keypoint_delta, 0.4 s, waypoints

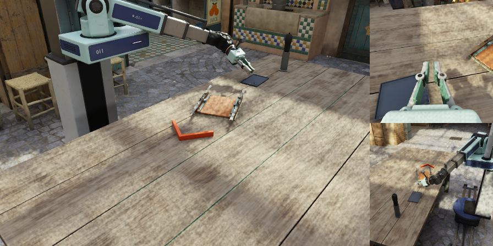R 320 520 1441, 55 45 -71, -79 0 -61, 10. Base. Camera 610, 0 50 87, 100 0 0

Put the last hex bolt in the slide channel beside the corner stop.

R494514500549481554564481541 B500500500
